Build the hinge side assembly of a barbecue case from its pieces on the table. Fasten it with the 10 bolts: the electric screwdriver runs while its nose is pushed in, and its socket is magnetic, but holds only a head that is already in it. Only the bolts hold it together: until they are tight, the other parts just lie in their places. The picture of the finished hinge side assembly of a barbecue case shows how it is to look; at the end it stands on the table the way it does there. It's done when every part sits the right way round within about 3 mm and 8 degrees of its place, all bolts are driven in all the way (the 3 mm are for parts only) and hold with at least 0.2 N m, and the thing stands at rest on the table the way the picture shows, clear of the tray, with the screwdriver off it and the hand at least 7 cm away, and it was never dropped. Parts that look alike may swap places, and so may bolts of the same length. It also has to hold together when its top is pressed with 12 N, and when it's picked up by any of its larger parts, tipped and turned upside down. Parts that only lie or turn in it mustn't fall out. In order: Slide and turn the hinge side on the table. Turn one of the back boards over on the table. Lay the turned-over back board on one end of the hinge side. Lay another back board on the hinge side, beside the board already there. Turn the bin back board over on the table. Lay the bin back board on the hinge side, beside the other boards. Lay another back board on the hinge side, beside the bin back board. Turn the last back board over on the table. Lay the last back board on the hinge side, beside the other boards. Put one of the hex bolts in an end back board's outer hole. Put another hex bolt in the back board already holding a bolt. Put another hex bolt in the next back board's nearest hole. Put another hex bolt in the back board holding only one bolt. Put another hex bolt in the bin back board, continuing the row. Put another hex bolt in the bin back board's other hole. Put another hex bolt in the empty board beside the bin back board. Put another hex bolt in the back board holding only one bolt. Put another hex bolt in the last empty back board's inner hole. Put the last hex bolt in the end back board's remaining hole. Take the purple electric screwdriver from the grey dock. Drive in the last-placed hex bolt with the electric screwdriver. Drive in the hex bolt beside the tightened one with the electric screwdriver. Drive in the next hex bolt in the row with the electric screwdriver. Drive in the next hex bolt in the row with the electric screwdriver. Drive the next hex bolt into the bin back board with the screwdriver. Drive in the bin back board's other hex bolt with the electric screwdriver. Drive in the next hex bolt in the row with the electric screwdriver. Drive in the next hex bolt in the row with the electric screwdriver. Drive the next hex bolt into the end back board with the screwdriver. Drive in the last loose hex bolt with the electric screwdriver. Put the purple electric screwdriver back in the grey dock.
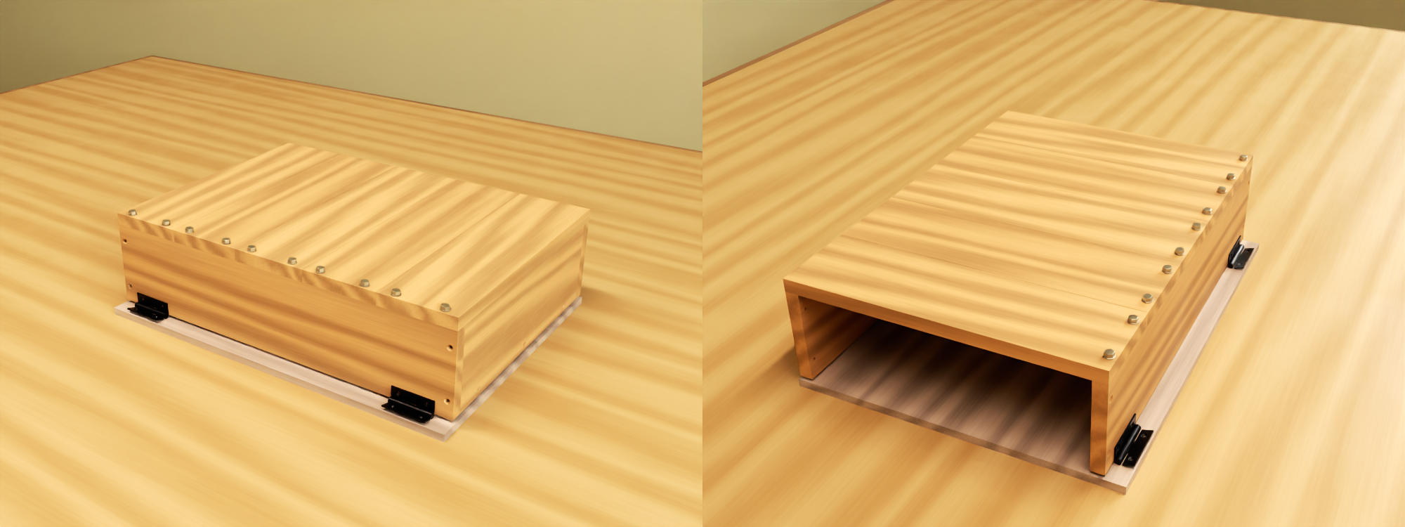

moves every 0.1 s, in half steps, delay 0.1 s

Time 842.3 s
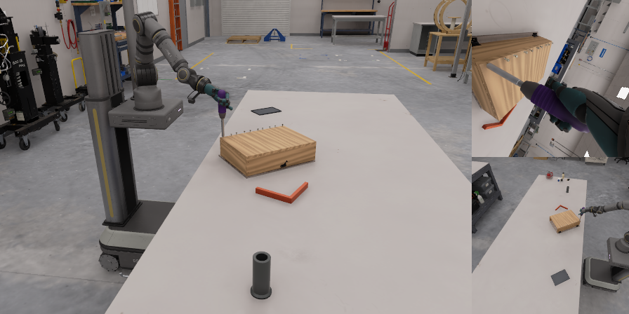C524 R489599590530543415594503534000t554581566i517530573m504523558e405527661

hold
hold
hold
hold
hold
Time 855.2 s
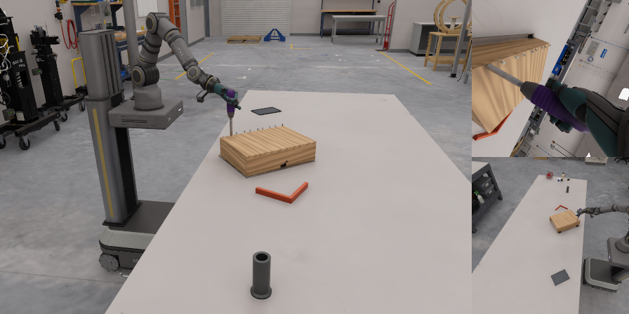C524 R498600595529544415594503534000t554581566i517529572m504523557e417528669

hold
R500508500
hold
hold
R500508498
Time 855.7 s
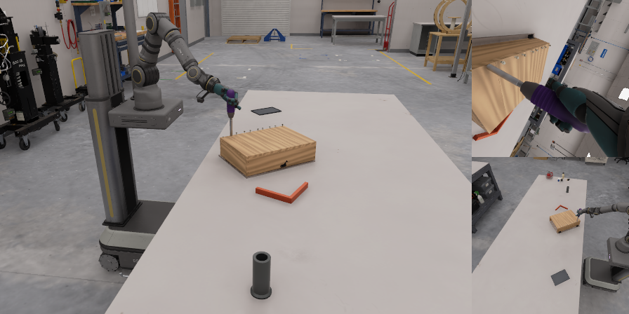C524 R498600595529544415594504534000t554581566i517529572m504523557e417528669

hold
hold
R498510500
hold
hold
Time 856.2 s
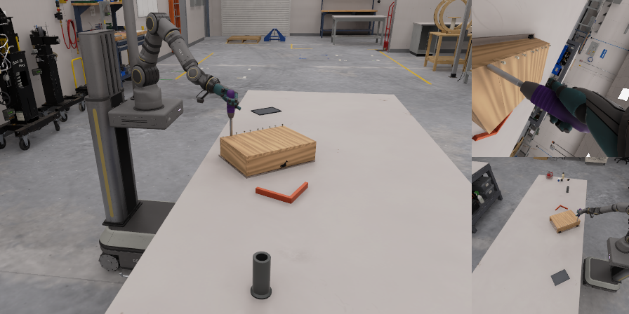C524 R498600595530544415594503535000t554581566i517529572m504523557e417528669

R500506498
hold
R500508498
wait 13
R500510500
hold
R500508500
hold
hold
hold
hold
hold
hold
Re519504515
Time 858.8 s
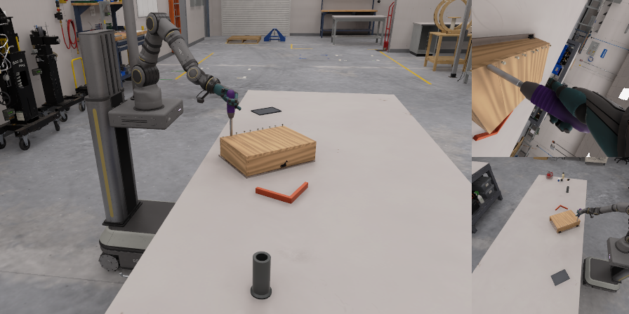C524 R498600595529544415594504534000t554581566i517529572m504523557e417528669

hold
R500502500
R498496498
R498490500
R500488500
